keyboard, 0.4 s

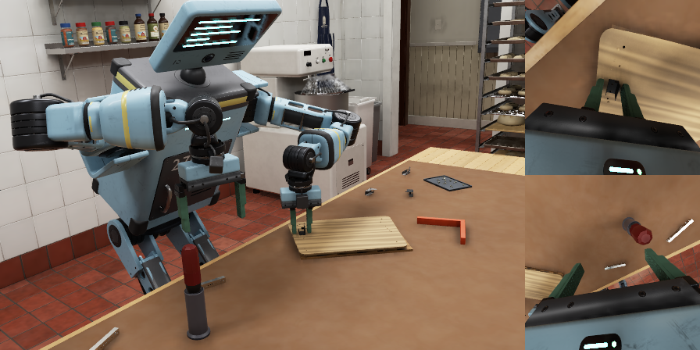R -119 362 928, 0 100 1, -87 1 -49, 110. L 79 563 1323, -1 100 0, 100 1 5, 31. Base. Camera 1352, -2 29 96, 100 6 0

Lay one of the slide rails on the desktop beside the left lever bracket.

L> r3 x5
